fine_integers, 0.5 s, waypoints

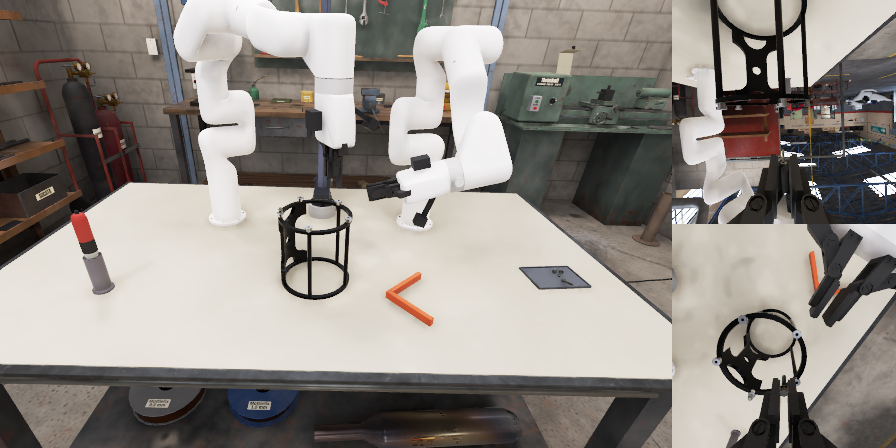R 424 37 323, 0 1 -100, 88 47 0, 7. L 427 141 268, 1 -97 -25, 100 0 5, 11. Camera 1145 41 559, -89 1 -46, 0 100 3
42442,3680,32313,-16090,-26913,-35,712,42732,14134,26806,14130,13569,-10390,1101

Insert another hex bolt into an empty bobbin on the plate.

33409,-3162,28744,-16089,-26917,-51,26,42024,30287,22518,18137,14432,-7210,1043
